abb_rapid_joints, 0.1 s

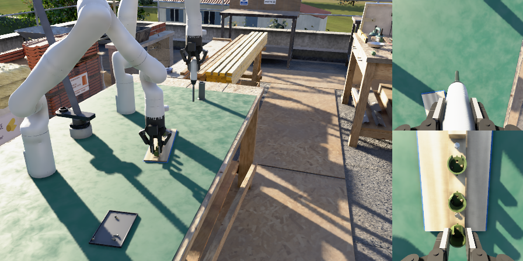R joints 3 45 -42 107 42 45 36, 433 -109 57, 0 0 -100, 97 24 0, 19. L joints 26 13 29 97 -6 72 -91, 449 311 291, 0 1 -100, 100 9 0, 32. Camera 958 -1223 702, -28 86 -42, 95 31 1
T_ROB_R: MoveAbsJ [3.3,45.0,-41.8,106.9,41.7,44.7,35.8], vmax, fine, tool0;
T_ROB_R: g_MoveTo 19.4;
T_ROB_L: MoveAbsJ [25.7,12.7,28.6,96.5,-6.1,72.1,-91.1], vmax, fine, tool0;
T_ROB_L: g_MoveTo 31.8;

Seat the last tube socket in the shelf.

T_ROB_R: MoveAbsJ [3.6,45.3,-41.4,107.3,42.2,44.0,35.3], vmax, fine, tool0;
T_ROB_R: g_MoveTo 0.0;
T_ROB_L: MoveAbsJ [25.7,12.7,28.6,96.4,-6.1,72.3,-91.1], vmax, fine, tool0;
T_ROB_L: g_MoveTo 0.0;
